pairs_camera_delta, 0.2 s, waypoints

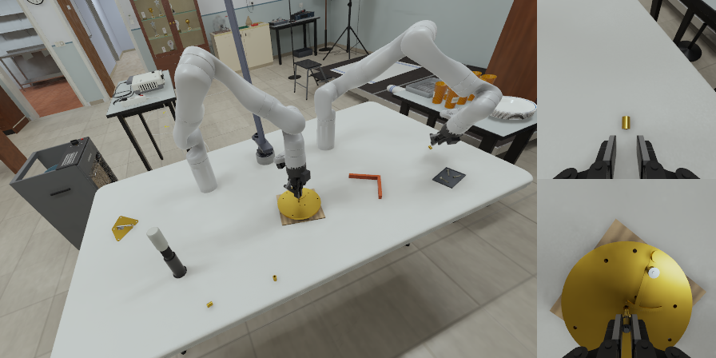R 117 51 979, 13 77 62, 71 -51 48, 8. L 780 -173 1136, 13 28 95, 99 -9 -11, 22. Camera 749, -14 -77 -63

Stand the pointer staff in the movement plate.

R: position x=+0 y=+2 z=+1 rotation rx=-0.1 ry=+0.0 rz=+0.1 grip=-8 | L: position x=+0 y=+0 z=+0
